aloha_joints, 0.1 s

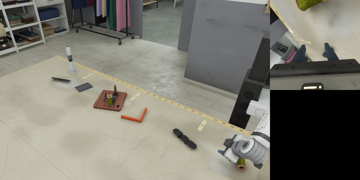R joints 101 60 63 -32 90 92, -170 -559 96, -43 55 -71, -19 -83 -53, 54. Torso joints 455. Base. Camera -162 -1329 844, -47 69 -55, 82 57 0
[1.763, 1.055, 1.106, -0.558, 1.566, 1.606, 0.49, 0.455, 0.000, 0.000, 0.000]

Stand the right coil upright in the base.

[1.765, 1.055, 1.107, -0.558, 1.564, 1.605, 0.49, 0.455, 0.009, 0.000, 0.001]
